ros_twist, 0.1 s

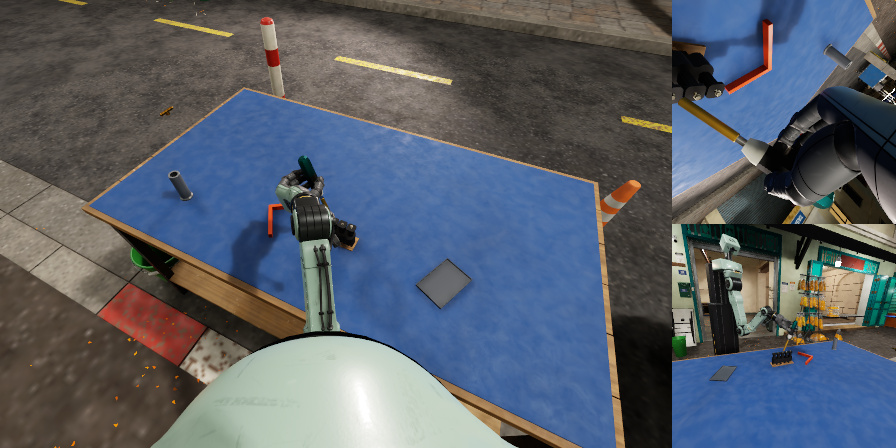R 689 5 233, 88 -43 -19, 31 84 -46, 24, tips 21 32 149, 28 75 151, 4 74 150, -17 72 146. Base. Camera 105 -8 799, 61 -6 -79, -10 -100 0

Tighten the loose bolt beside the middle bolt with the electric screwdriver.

twist: {linear: {x: -0.015, y: -0.025, z: 0.027}, angular: {x: 0.45, y: -0.28, z: 0.00}}
gripper: {position: 0.009}
thumb: {thumb_x: -0.011, thumb_y: -0.007, thumb_z: 0.001}
index: {index_x: 0.000, index_y: 0.000, index_z: 0.000}
middle: {middle_x: 0.000, middle_y: 0.000, middle_z: 0.000}
ring: {ring_x: 0.000, ring_y: 0.000, ring_z: 0.000}
cmd_vel: {linear: {x: 0.000, y: 0.000}, angular: {z: 0.00}}
